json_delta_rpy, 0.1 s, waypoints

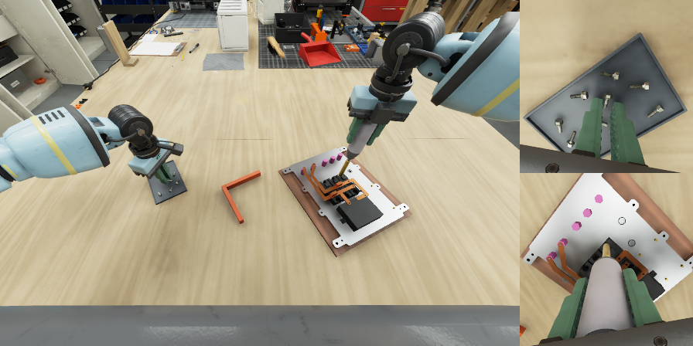R 562 -249 186, 0 0 -100, -16 -99 0, 36. L 563 296 22, 0 0 -100, -95 30 0, 10. Base. Head 0 52. Camera 200 0 512, 61 0 -79, 0 -100 0

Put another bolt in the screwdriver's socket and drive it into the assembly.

{"right": {"position": {"x": 0.2, "y": 0.0, "z": 1.8}, "rotation": {"roll": 0.1, "pitch": -0.2, "yaw": 0.0}, "grip": 0.18}, "left": {"position": {"x": 1.2, "y": 0.3, "z": -7.3}, "rotation": {"roll": 0.0, "pitch": -0.1, "yaw": 0.0}}, "base": {"forward": 0.2, "left": 0.5, "turn_left": 0.0}, "head": {"pan": -0.5, "tilt": 0.0}}
